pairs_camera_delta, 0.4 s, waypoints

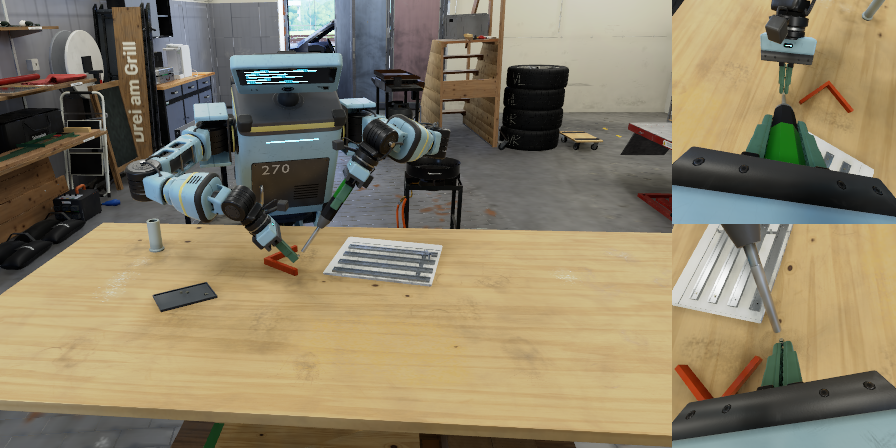R -116 88 1466, 64 68 36, 15 35 -92, 2. L -2 -56 1434, -56 81 20, -5 -27 96, 33. Base. Camera 681, -2 -94 -35

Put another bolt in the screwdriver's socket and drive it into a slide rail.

R: position x=+3 y=+1 z=+1 rotation rx=-0.1 ry=-0.1 rz=-0.8 grip=-2 | L: position x=+0 y=-1 z=+0 rotation rx=+0.0 ry=-0.1 rz=+0.1 grip=-33 | base forward=+0 left=+0 turn_left=+0.0
